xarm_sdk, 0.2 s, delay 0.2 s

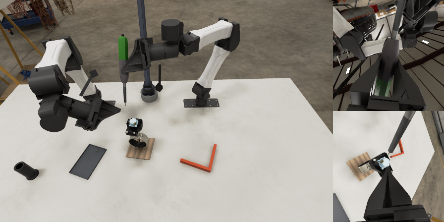R 338 -65 263, -10 77 -64, 35 63 70, 0. L 252 -31 368, 27 -96 3, 85 25 47, 30. Camera 752 130 717, -66 -3 -75, -1 100 -3
right.set_servo_cartesian([338.1, -64.8, 262.7, 132.3, -19.3, 171.0])
right.set_gripper_position(0)
left.set_servo_cartesian([251.8, -30.7, 368.2, 86.8, 61.9, 12.9])
left.set_gripper_position(343)

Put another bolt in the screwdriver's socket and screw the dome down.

right.set_servo_cartesian([366.6, -48.2, 255.9, 131.9, -7.8, 181.3])
left.set_servo_cartesian([304.3, -25.5, 376.6, 99.2, 74.4, 32.4])
left.set_gripper_position(229)
